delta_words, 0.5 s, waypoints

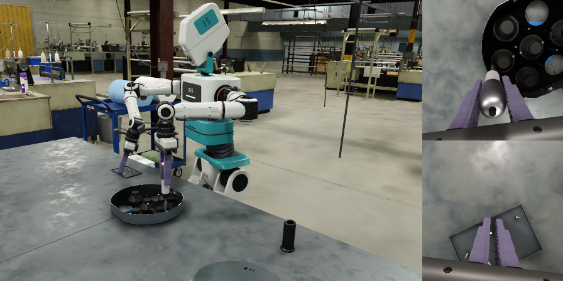R -450 630 1653, -33 94 -8, -24 0 97, 9. L -155 480 1176, 0 100 -1, -42 0 91, 36. Base. Camera 1409, 1 27 96, 100 -3 0

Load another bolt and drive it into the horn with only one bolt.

R right 1 down 2 tipaway 0 open 1 L down 4 tipaway 0 close 35 B500500500
